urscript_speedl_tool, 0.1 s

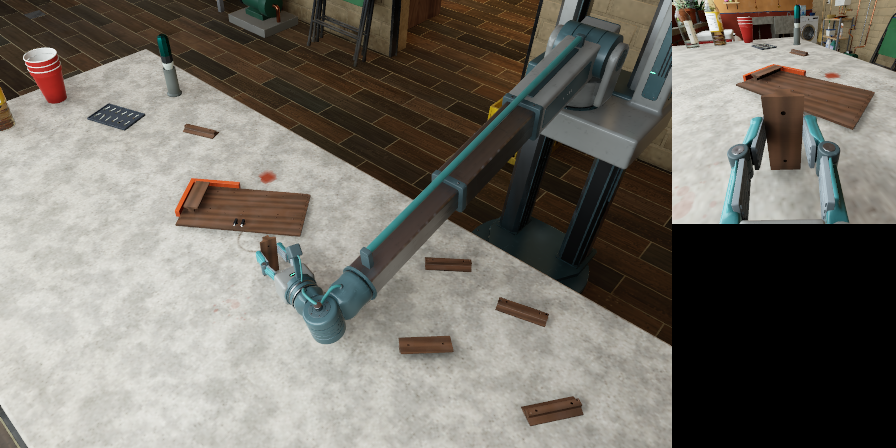R -143 867 839, -52 11 85, 85 0 52, 36. Base. Camera 936, 0 68 73, 100 0 0

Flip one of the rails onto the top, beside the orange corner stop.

speedl(in_tool([0.059, 0.002, 0.027, 0.01, -0.15, 0.09]), a=5)
rq_move(189)
set_base([0.000, 0.000, 0.00])
